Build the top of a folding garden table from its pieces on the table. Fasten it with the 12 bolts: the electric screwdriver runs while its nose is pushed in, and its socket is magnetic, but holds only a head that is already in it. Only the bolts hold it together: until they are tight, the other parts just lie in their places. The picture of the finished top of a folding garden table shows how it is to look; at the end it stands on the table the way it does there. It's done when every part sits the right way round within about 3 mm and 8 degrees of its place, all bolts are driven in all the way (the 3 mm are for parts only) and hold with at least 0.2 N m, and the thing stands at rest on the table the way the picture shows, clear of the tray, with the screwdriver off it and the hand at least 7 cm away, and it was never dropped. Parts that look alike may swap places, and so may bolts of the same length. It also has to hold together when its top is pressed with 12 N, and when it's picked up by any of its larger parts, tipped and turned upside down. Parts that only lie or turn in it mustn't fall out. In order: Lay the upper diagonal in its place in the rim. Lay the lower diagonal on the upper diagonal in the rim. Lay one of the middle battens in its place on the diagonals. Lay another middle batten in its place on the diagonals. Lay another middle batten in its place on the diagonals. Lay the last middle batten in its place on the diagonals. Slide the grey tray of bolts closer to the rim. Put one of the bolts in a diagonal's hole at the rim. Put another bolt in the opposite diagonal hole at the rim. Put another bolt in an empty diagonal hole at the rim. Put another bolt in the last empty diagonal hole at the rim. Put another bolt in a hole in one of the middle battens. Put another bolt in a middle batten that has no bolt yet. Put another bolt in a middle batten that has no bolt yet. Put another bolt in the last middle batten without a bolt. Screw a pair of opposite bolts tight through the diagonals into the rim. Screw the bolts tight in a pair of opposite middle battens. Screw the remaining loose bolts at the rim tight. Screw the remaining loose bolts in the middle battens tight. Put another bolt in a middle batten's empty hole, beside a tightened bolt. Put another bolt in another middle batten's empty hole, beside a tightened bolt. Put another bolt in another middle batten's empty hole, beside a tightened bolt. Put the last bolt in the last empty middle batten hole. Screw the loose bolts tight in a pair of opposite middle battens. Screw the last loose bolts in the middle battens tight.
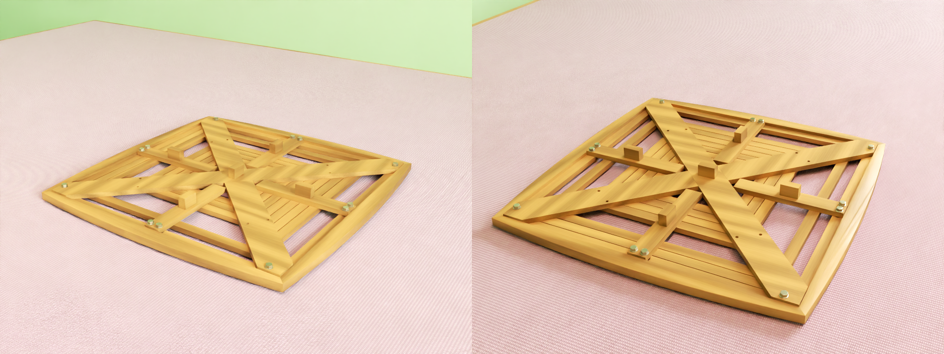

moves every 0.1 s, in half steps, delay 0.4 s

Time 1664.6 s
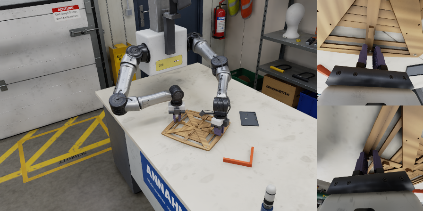C530 R516718577500600499600500507017e435678564 L570719539500600502553499585017e584653618

R500498502500388500500 L500500500500388500500e498494498
R500500500500388500500 L502500500500388500500
R500500498500388500500 L500498498500388500500
R500498500500386500500e502472490 L498500500500386500500
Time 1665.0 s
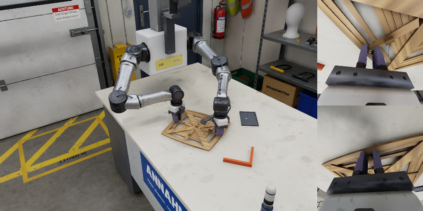C530 R517718578501600499560500580017e436673562 L571719539499600501471499596017e584652618

R500500502502386500500 L498502502500386500500
R500500500502388500500 L500500500500388500500e498492498
R500500498500388500500 L502500500500388500500
R500500500500388500500 L500498500500388500500
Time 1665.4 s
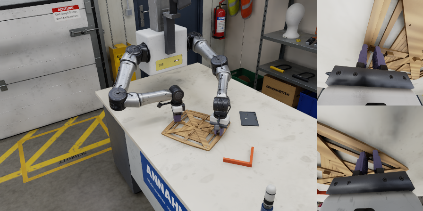C530 R517718579501600500468500595017e436666560 L571719539499600499405499531017e584652618

R500500502500388500500 L500500500500388502500
R500500500500388500500 L500502500500388502500e498494498
R500500500500388500500e506476492 L500500500500388500500
R500500500500388500500 L500498500500388500500
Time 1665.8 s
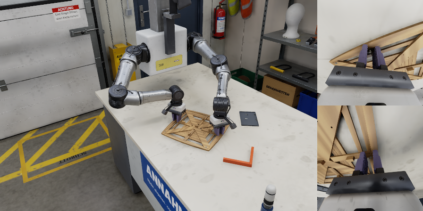C530 R516718579500600501412500548017e437663559 L572719539500600499410499457017e584651617

R500498500500386500500 L500500500500386500500
R500500500500386500500 L500500500500386500500
R500500500500388500500 L498500500500388500500e496492498
R500500500500388500500 L500500500500388500500
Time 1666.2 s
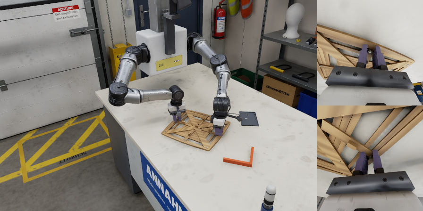C530 R515718579500600501406500465017e438659557 L572719540501600499473499404017e583650617

R500500498500398500500 L500500500500398500500
R500500500500440500500 L502500500500440500500
R500500500500482500500 L500500500500482500500
L500500500500498500500
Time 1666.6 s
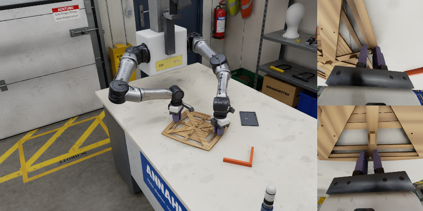C530 R515718578499600501466500406017e439655556 L571719541501600500555499417017e583649617

hold
hold
hold
hold
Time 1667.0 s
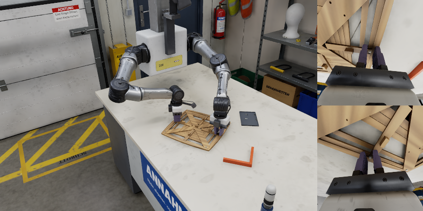C530 R515718578499600500503500400017e439653556 L571719541501600500582499443017e583649617

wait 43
L500500500500498500500
R500498500500500500489 L500500500500498500489
hold
R500500500
hold
hold
L500500500
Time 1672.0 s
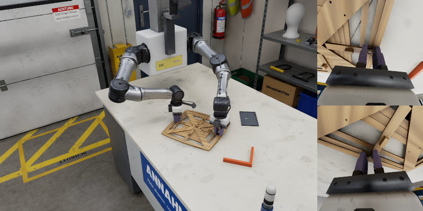C530 R515718578499600500502500400017e439653556 L571719541501600500582499443017e583649617

hold
R500500500500502500497
R500500500500516500500 L500500500500514500500
R500502500500556500500e500502500 L500500500500556500500
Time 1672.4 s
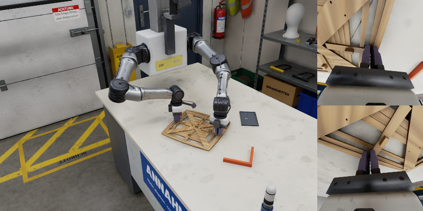C530 R515718578499600500502500400006e439653556 L571719541501600500582499443006e583649617

R500502500500594500500 L500502500500596500500e498500500
R500502500500612500500 L500502500500610500500
R500502500500614500500 L500502500500612500500
R500502500500612500500 L500502500500614500500
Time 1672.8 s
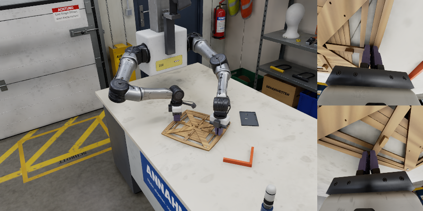C530 R515718578499600500497500400006e439653556 L571719541501600500580499440006e583649617

R500502500500612500500 L500502500500614500500e500500500
R500502500500614500500 L500502500500612500500
R500502500500614500500 L500502500500612500500
R500502500500612500500 L500502500500614500500
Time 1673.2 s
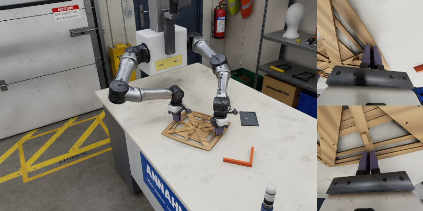C530 R515718578499600501428500431006e439656557 L572719541501600499515499401006e583650617

R500502500500612500500 L500502500500614500500e498500500
R500502502500614500500 L498502500500612500500
R500502502500612500500 L498502500500612500500
R500502500500612500500e498516506 L498502500500614500500
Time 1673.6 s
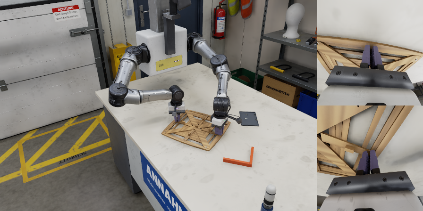C530 R516718579500600501400500510006e437661558 L572719540500600499435499424006e584651617

R500502500500612500500 L498502500500612500500
R500502500500612500500 L498502500500612500500
R500502500500614500500 L498502500500614500500e502500500
R500502500500614500500 L498502500500614500500
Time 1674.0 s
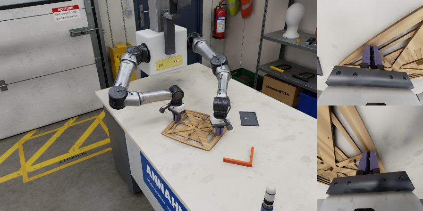C530 R516718579501600501442499582006e436665559 L572719539499600499400499500006e584651618

R500502500500612500500e498520508 L498500500500612500500
R500502502500612500500 L498500500500612502500
R500502502498612500500 L498500500500612502500
R500502500498612500500 L500500502500612500500e500500500
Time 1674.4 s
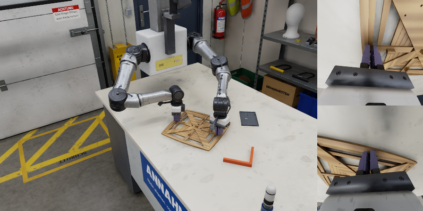C530 R517718578501600501524499597006e436670561 L571719539499600500435499576006e584652618

R500502500500612500500 L500500500500614500500
R500502500500612500500 L500500500500614500500
R500502500500612500500 L500500500500612500500
R500502502500614500500 L500500500500612500500e504498500
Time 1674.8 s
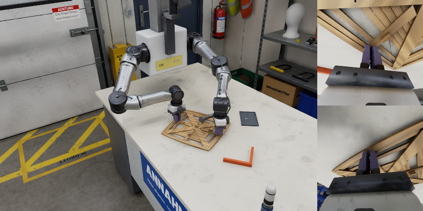C530 R516718577500600499594500535006e435676564 L570719539499600502525499597006e584652618

R502502502500598500500e502522508 L500500500500598500500
R502502502500554500500 L500500500500556500500
R500500500500516500511 L500500500500516500511
hold
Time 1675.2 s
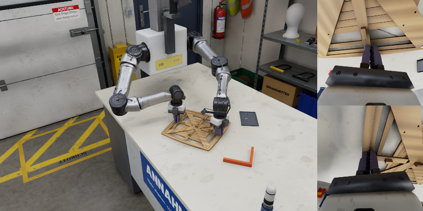C530 R516718577499600499592500462006e435680566 L570719540501600502585499553006e584653618

L500498500
hold
R500500500500486498500 L500498500500486500500
R500500500500444500500 L500500500500444500500
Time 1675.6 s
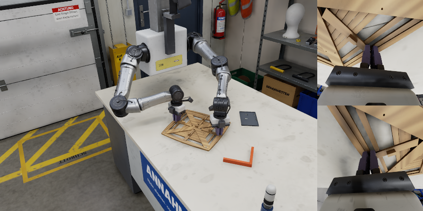C530 R515718577499600500565500424006e436683567 L570719540501600501600498510006e584653618

R500500500500404500500 L500500500500404500500
R502498500500390500500 L500500500500390500500e502496500
R500498500500388500500 L500500500500388500500
R500498500500386500500e500470488 L502500500500386500500
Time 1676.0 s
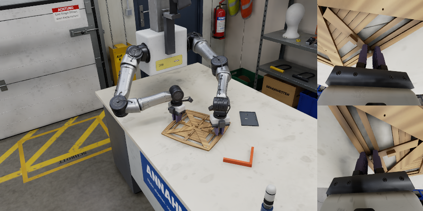C530 R516718577499600500569500427017e435683567 L570719540501600501599498514017e584652618

R500498500500388500500 L500500500500388500500
R500502500500388500500 L498502500500388500500
R500502500500388500500 L500502502500388500500e502496500
R500498500500388500500 L500500502500386500500
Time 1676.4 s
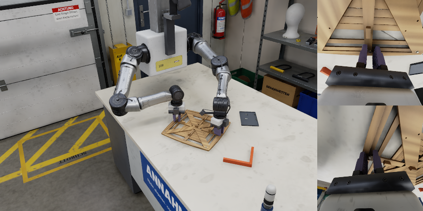C530 R516718577500600499600500497017e436678564 L570719540500600502560498580017e584652618

R500500500502388500500 L500498500500386500500
R500500500502388500500 L500500500500388500500
R500500500500386500500 L500500500500388500500e498494498
R500498500500386500500 L500502500500388500500
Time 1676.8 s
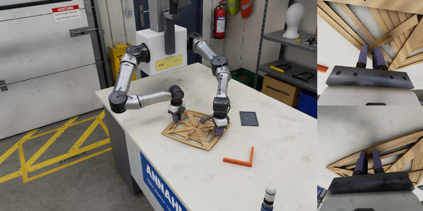C530 R517718578501600499568500574017e436672562 L570719539499600501479499598017e584652618

R500500500500388500500 L500500498500388500500
R500500500500388500500e502474492 L500500500500388500500
R500500500500388500500 L500500502500388500500
R500500500500388500500 L500500500500386500500e500492498
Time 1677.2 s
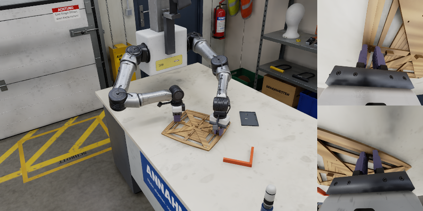C530 R517718579501600501488500599017e436668560 L571719539499600500412499547017e584651618

R500500500502388500500 L500502500500386500500
R500498500500386500500 L500498500500388500500
R500498500500388500500e506474494 L500498500500388500500
R500500500500388500500 L500500500500388500500
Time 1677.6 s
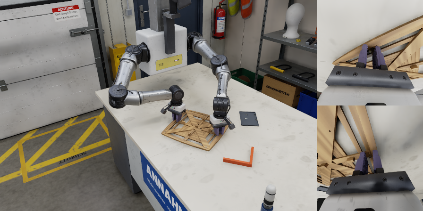C530 R516718579500600501417500556017e437663559 L572719539500600499406499465017e584651618

R500500500500388500500 L500500498500388500500e498494498
R500502500500388500500e508482496 L500500500500388500500
R500500500500388500500 L500500502500388500500
R500498498500388500500 L500498500498388500500
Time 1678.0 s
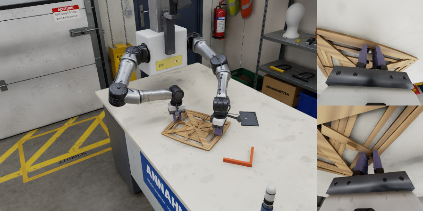C530 R515718579500600501403500474017e438659557 L572719540501600499466499406017e584650617

R500502500500400502500 L500504500500400500500
R500500502500444500500 L500498500500444500500
R500500500500482500500 L500500500
L500500500500498500500
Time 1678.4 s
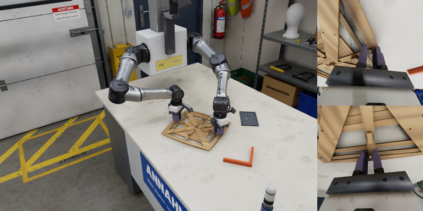C530 R515718578499600501456500410017e439654556 L571718541501600500548499413017e583648617

L500500500
hold
hold
hold
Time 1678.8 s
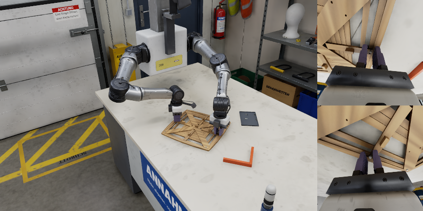C530 R515718578499600500502500400017e440652556 L571719541501600500583499444017e583649617

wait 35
R500500500500500500489 L500500500500502500489
hold
hold
hold
hold
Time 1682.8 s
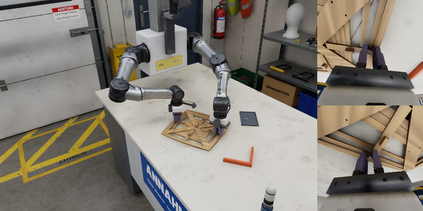C530 R515718578499600500502500400017e440652556 L571719541501600501583499444017e583649617

hold
hold
hold
hold
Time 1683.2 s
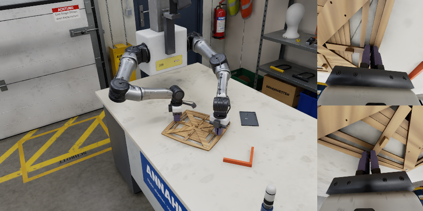C530 R515718578499600500502500400006e440652556 L571719541501600501582499443006e583649617

R500500500500530500500 L500502500500528500500
R500502500500576500500 L500502500500576500500
R500502500500604500500 L500502500500604500500
R500502500500612500500e494514504 L500502500500612500500e500502500
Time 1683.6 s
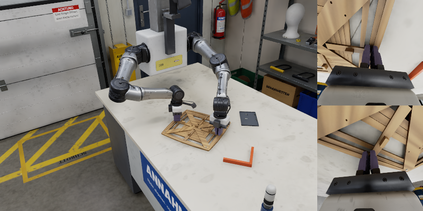C530 R515718578499600500502500400006e440652556 L571719541501600501582499443006e583649617

R500502500500614500500 L500502500500612500500
R500502500500614500500 L500502500500612500500
R500502500500612500500 L500502500500612500500e502502500
R500502500500612500500 L500502500500612500500
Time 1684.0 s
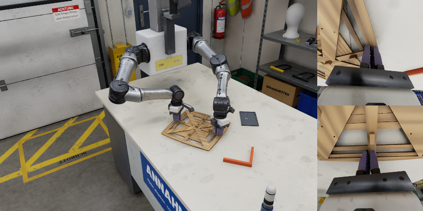C530 R515718578499600501437500422006e439655557 L571719541501600500527499404006e583650617

R500502500498612500500e496516506 L500502500500612500500
R500502500498612500500 L500502500500614500500
R502502500500612498500 L500502500500614500500
R500502500500614498500 L500502500500612500500
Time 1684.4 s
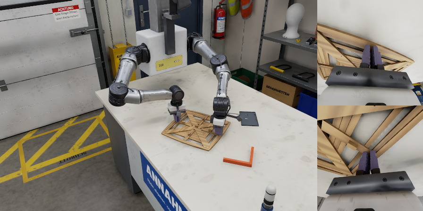C530 R515718579499600502401500486006e438659557 L572719540501600499454499411006e584650617

R500502500500612500500 L500502500500612500500
R502502500500612500500e500518504 L500502500500612500500e500500500
R502502500500612500500 L500502500500612500500
R502502500500612500500 L500502500500614500500
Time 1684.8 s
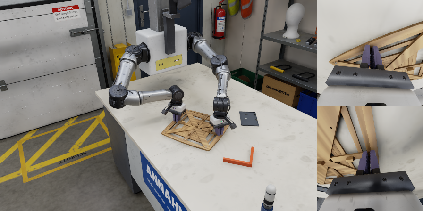C530 R516718579501600501425500566006e437663559 L572719539499600499403499477006e584651618

R502502500500612500500 L500502500500612500500e498502500
R502502500500614500500 L500502500500612500500
R502502500498612500500 L500502500500612500500
R502502500498612500500 L500502500500614500500
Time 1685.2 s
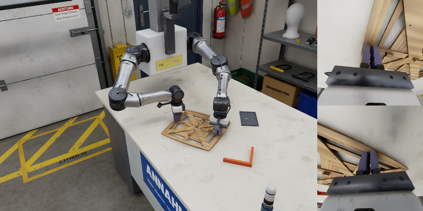C530 R517718578501600501501499600006e436668560 L571719539499600500419499559006e584652618

R500502500500612498500 L500502500500614500500e500498500
R500502500500614498500e496522510 L500502500500612500500
R502502500500612500500 L500502500500612500500
R500502500500612500500 L500500500500614500500
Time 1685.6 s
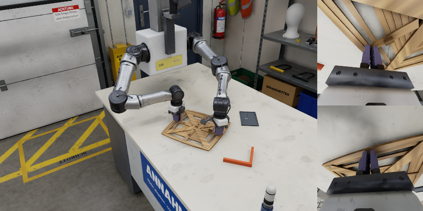C530 R517718578500600500576500565006e436673562 L570719539499600501491499600006e584652618

R500502500498614500500 L500500500500614500500
R500502500500612500500 L500500500500612500500e502500500
R500502500500582500500e502516508 L500500500500582500500
R500502500500538500511 L500500500500536500511
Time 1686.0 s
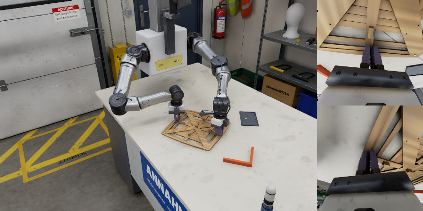C530 R516718577500600500599500485006e435678565 L570719540500600502570498571006e584652618

R500500500
hold
hold
hold
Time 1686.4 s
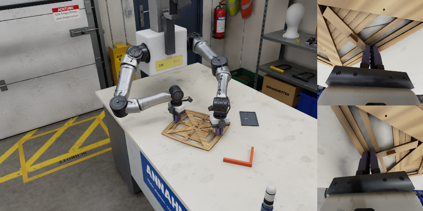C530 R515718577500600500566500425006e435683567 L570719540501600502599498511006e584653618

R500498500500470500500 L500498500500470500500
R500498500500424500500 L500498500500424500500
R500500500500396500500 L500500500500396500500
R500500500500388500500 L500502500500388500500e500496500
